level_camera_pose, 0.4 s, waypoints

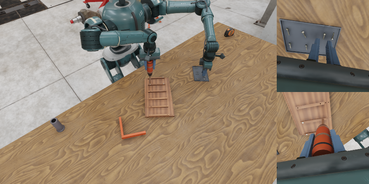R 22 677 759, -1 100 0, -100 -1 -6, 36. L 385 811 824, 0 100 1, -19 1 -98, 17. Base. Camera 851, -5 76 64, 100 7 0
R505669440499600500400499494036 L596703456500600501481501402017 B500500500

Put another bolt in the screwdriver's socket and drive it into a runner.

R505670440500600500400500494000
